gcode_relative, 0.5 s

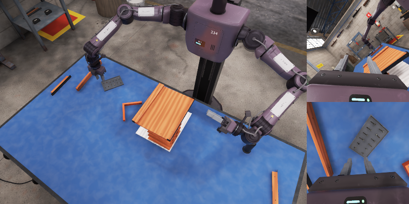R 483 -581 90, 0 0 -100, -13 99 0, 37. L 504 203 332, 3 -98 17, -63 -15 -77, 58. Base. Camera 1060 286 1186, -46 -33 -83, -55 84 -4

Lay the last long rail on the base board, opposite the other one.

T1 G91 G1 X-0.2 Y-1.1 Z-0.4 A-0.1 B-0.1 C0.0 S36.8
T2 G91 G1 X-0.1 Y-1.7 Z0.2
M100 (base) 6.7 -117.0 0.0
